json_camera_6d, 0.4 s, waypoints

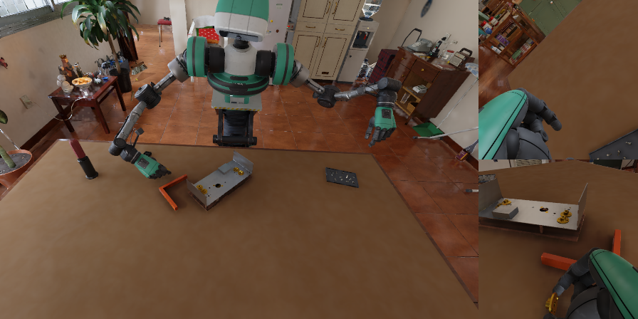R -332 49 995, 39 31 86, 71 49 -50, 14, tips 13 25 124, 15 64 126, 6 44 66, -10 42 58, -21 41 53. L 539 -80 902, -7 73 67, 16 -66 73, 23, tips 15 -20 125, 15 -73 125, 7 -44 75, -10 -41 66, -21 -39 60. Base. Camera 1515, 7 -73 -68
{"right": {"position": [-0.332, 0.049, 0.995], "rotation": [0.579, -0.814, 0.032, 0.713, 0.488, -0.504], "gripper": 0.014, "thumb": [0.013, 0.025, 0.124], "index": [0.015, 0.064, 0.126], "middle": [0.006, 0.044, 0.066], "ring": [-0.010, 0.042, 0.058], "little": [-0.021, 0.041, 0.053]}, "left": {"position": [0.539, -0.080, 0.902], "rotation": [-0.985, -0.159, 0.072, 0.160, -0.659, 0.734], "gripper": 0.023, "thumb": [0.015, -0.020, 0.125], "index": [0.015, -0.073, 0.125], "middle": [0.007, -0.044, 0.075], "ring": [-0.010, -0.041, 0.066], "little": [-0.021, -0.039, 0.060]}, "base": [0.000, 0.000, 0.000]}

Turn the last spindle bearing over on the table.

{"right": {"position": [-0.335, 0.053, 0.994], "rotation": [0.528, -0.846, -0.077, 0.710, 0.489, -0.507], "gripper": 0.000, "thumb": [0.014, 0.032, 0.123], "index": [0.016, 0.056, 0.124], "middle": [0.006, 0.044, 0.066], "ring": [-0.010, 0.042, 0.058], "little": [-0.021, 0.041, 0.053]}, "left": {"position": [0.539, -0.080, 0.902], "rotation": [-0.985, -0.160, 0.071, 0.160, -0.660, 0.734], "gripper": 0.023, "thumb": [0.015, -0.020, 0.125], "index": [0.015, -0.073, 0.125], "middle": [0.006, -0.044, 0.075], "ring": [-0.010, -0.041, 0.066], "little": [-0.021, -0.040, 0.060]}, "base": [0.000, 0.000, 0.000]}
